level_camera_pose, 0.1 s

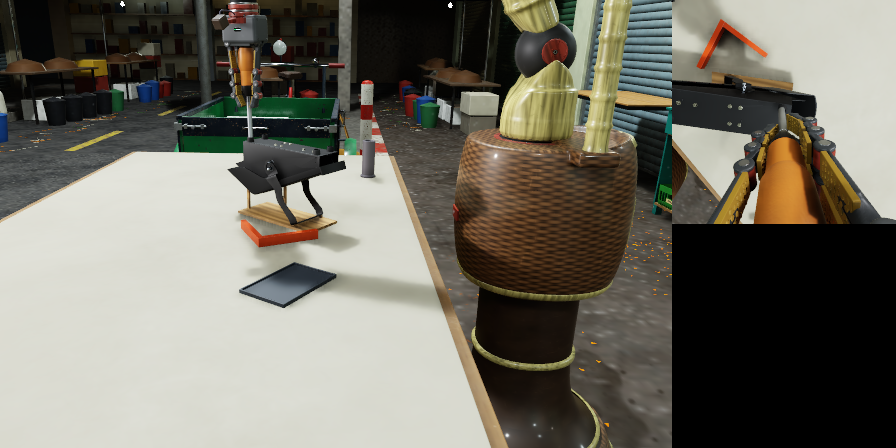R -196 128 1279, 2 100 1, -89 1 45, 25. Base. Camera 400, 0 31 95, 100 -1 0
R451532570502600501411501545025 B500500500

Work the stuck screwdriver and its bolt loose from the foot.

R451532570502600502411501545007
